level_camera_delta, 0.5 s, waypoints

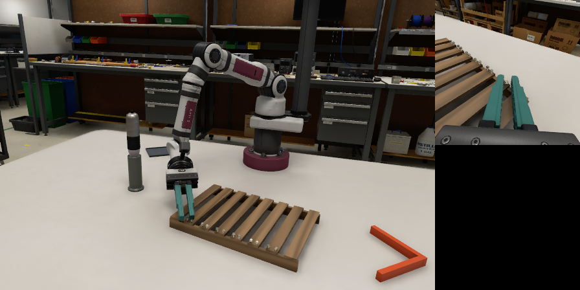R -60 384 654, 19 35 -92, -98 0 -20, 12. Camera 428, 1 31 95, 100 -3 0

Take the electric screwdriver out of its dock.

R500467500500500500540
